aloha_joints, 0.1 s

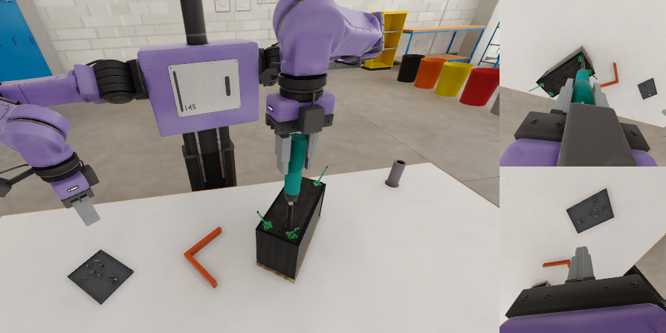R joints 122 91 56 133 -57 -107 -42, 368 -334 970, 1 1 -100, -89 -46 -2, 0. L joints 109 27 86 85 -34 -118 97, 525 79 1108, 1 0 -100, -3 -100 0, 36. Torso joints 771. Base. Camera 824 -102 1334, -79 25 -56, 33 94 -4
[1.898, 0.464, 1.508, 1.486, -0.595, -2.060, 1.694, 0.39, 2.133, 1.587, 0.986, 2.315, -1.001, -1.874, -0.726, 0.00, 0.771, 0.000, 0.000, 0.000]

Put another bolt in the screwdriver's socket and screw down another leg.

[1.899, 0.464, 1.508, 1.485, -0.593, -2.062, 1.695, 0.00, 2.072, 1.701, 0.890, 2.226, -1.136, -1.746, -0.850, 0.16, 0.771, 0.000, 0.000, 0.000]
